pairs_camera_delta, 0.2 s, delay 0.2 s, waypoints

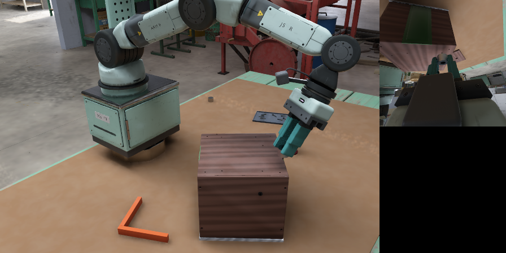R 210 45 776, -43 86 29, 26 42 -87, 25. Camera 634, -4 -89 -45

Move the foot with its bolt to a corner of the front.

position x=+13 y=+18 z=-8 rotation rx=-0.3 ry=-2.9 rz=-1.6 grip=-25
